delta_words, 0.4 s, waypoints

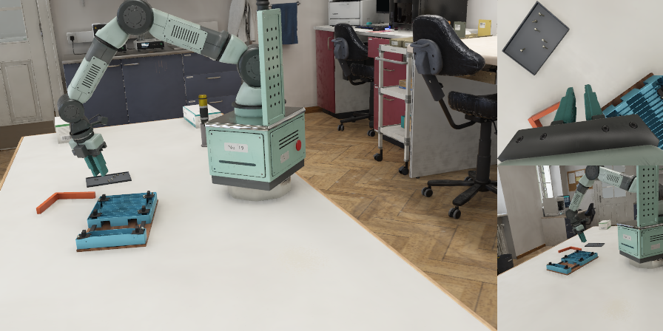R -494 502 1637, 19 95 24, 92 -8 -39, 20. Camera 1347, -2 30 95, 100 6 0

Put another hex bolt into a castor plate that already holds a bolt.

R left 4 down 1 away 29 tipaway 5 cw 25 tipright 4
